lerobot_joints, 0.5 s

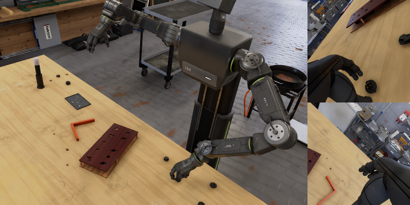R joints -65 72 93 128 88 -82 20, 357 -427 1204, 0 0 -100, 100 0 0, 81, tips 13 -10 103, 18 89 104, 3 89 105, -11 90 102, -24 88 86. L joints 56 54 -114 112 -1 -33 74, 373 151 795, 1 -1 -100, -79 62 -2, 42, tips 13 -12 105, 20 -66 105, 6 -66 106, -8 -33 55, -18 -33 50. Torso joints 816. Base. Camera 1133 597 1787, -63 -53 -57, -68 73 8
{"right_j1.pos": -64.6, "right_j2.pos": 72.0, "right_j3.pos": 93.1, "right_j4.pos": 127.9, "right_j5.pos": 88.0, "right_j6.pos": -81.5, "right_j7.pos": 20.2, "right_grip.pos": 100, "right_thumb_x.pos": 12.5, "right_thumb_y.pos": -10.3, "right_thumb_z.pos": 103.3, "right_index_x.pos": 17.8, "right_index_y.pos": 89.0, "right_index_z.pos": 104.3, "right_middle_x.pos": 3.3, "right_middle_y.pos": 89.5, "right_middle_z.pos": 105.3, "right_ring_x.pos": -10.6, "right_ring_y.pos": 89.9, "right_ring_z.pos": 102.2, "right_little_x.pos": -23.7, "right_little_y.pos": 87.8, "right_little_z.pos": 85.8, "left_j1.pos": 56.4, "left_j2.pos": 53.6, "left_j3.pos": -114.1, "left_j4.pos": 111.8, "left_j5.pos": -1.4, "left_j6.pos": -32.7, "left_j7.pos": 74.4, "left_grip.pos": 52, "left_thumb_x.pos": 12.8, "left_thumb_y.pos": -11.9, "left_thumb_z.pos": 104.8, "left_index_x.pos": 20.0, "left_index_y.pos": -66.2, "left_index_z.pos": 105.2, "left_middle_x.pos": 5.6, "left_middle_y.pos": -66.5, "left_middle_z.pos": 105.5, "left_ring_x.pos": -8.2, "left_ring_y.pos": -33.2, "left_ring_z.pos": 55.0, "left_little_x.pos": -18.1, "left_little_y.pos": -32.8, "left_little_z.pos": 50.1, "t1.pos": 815.7, "forward.pos": 0.0, "left.pos": 0.0, "turn_left.pos": 0.0}

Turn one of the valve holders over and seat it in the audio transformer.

{"right_j1.pos": -64.6, "right_j2.pos": 72.0, "right_j3.pos": 93.1, "right_j4.pos": 127.9, "right_j5.pos": 88.0, "right_j6.pos": -81.5, "right_j7.pos": 20.2, "right_grip.pos": 100, "right_thumb_x.pos": 12.5, "right_thumb_y.pos": -10.3, "right_thumb_z.pos": 103.3, "right_index_x.pos": 17.8, "right_index_y.pos": 89.0, "right_index_z.pos": 104.3, "right_middle_x.pos": 3.3, "right_middle_y.pos": 89.5, "right_middle_z.pos": 105.3, "right_ring_x.pos": -10.6, "right_ring_y.pos": 89.9, "right_ring_z.pos": 102.2, "right_little_x.pos": -23.7, "right_little_y.pos": 87.8, "right_little_z.pos": 85.8, "left_j1.pos": 52.1, "left_j2.pos": 51.1, "left_j3.pos": -111.9, "left_j4.pos": 107.4, "left_j5.pos": -4.7, "left_j6.pos": -32.0, "left_j7.pos": 76.5, "left_grip.pos": 52, "left_thumb_x.pos": 12.7, "left_thumb_y.pos": -12.1, "left_thumb_z.pos": 104.8, "left_index_x.pos": 19.9, "left_index_y.pos": -66.3, "left_index_z.pos": 105.2, "left_middle_x.pos": 5.5, "left_middle_y.pos": -66.7, "left_middle_z.pos": 105.6, "left_ring_x.pos": -8.3, "left_ring_y.pos": -33.4, "left_ring_z.pos": 54.9, "left_little_x.pos": -17.8, "left_little_y.pos": -32.9, "left_little_z.pos": 49.6, "t1.pos": 815.7, "forward.pos": 0.0, "left.pos": 0.0, "turn_left.pos": 0.0}
